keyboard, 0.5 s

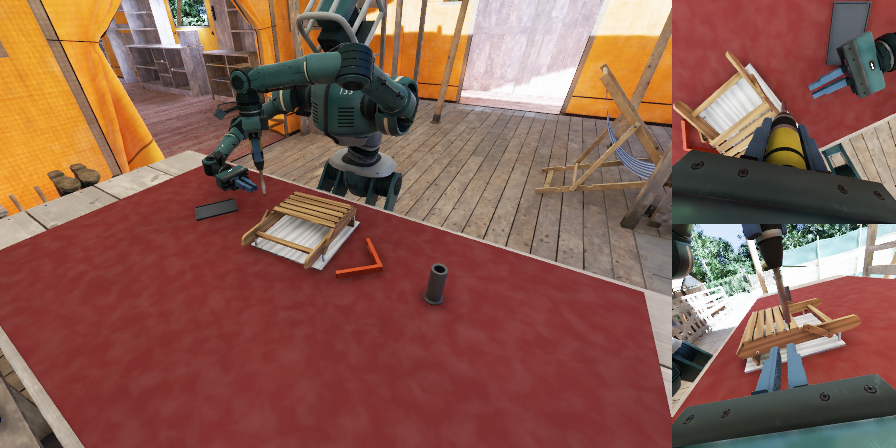R -305 489 930, 81 16 -56, -56 0 -83, 10. L -247 348 875, -1 100 0, -21 0 98, 34. Base. Camera 598, -1 57 82, 100 2 0

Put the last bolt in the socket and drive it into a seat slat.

R> a1 w1 L> d28 f13 s33 e1 x34
